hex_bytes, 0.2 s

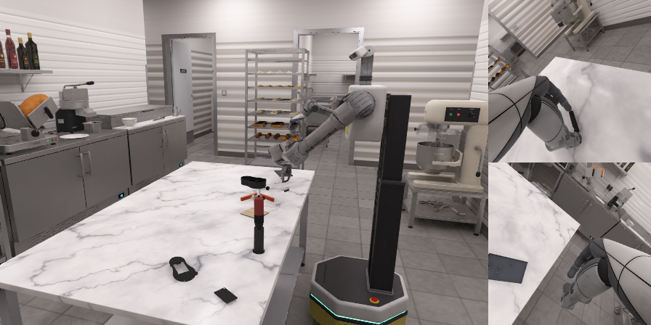R 374 396 2453, 0 100 0, -98 0 22, 3, tips 17 36 122, 18 65 124, 7 47 80, -11 43 71. L 275 645 2113, 1 100 2, -62 2 -78, 28, tips 13 -20 134, 16 -82 135, 7 -47 81, -11 -44 71. Base. Camera 1424, 0 24 97, 100 0 0

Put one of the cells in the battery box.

800800800800800800F7B80080080080080080080080080080080080080D7FD828800800800B97800800800800800800800800800800800800800800800
